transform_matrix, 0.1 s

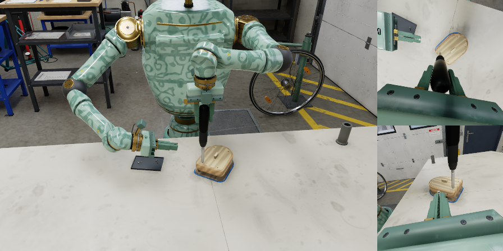R 442 -93 95, -2 97 -23, 99 4 10, 2. L 487 5 235, 0 0 -100, 0 100 0, 35. Camera 1355 -145 756, -84 10 -53, 11 99 0
right matrix: -0.110 0.994 -0.018 0.442 0.224 0.043 0.974 -0.093 0.968 0.103 -0.227 0.095; gripper: 0.002
left matrix: -1.000 0.002 -0.001 0.487 0.002 1.000 0.004 0.005 0.001 0.004 -1.000 0.235; gripper: 0.035

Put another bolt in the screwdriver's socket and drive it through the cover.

right matrix: -0.016 1.000 -0.007 0.445 0.095 0.008 0.995 -0.073 0.995 0.016 -0.095 0.101; gripper: 0.003
left matrix: -1.000 0.003 -0.003 0.488 0.003 1.000 -0.002 0.006 0.003 -0.002 -1.000 0.233; gripper: 0.025
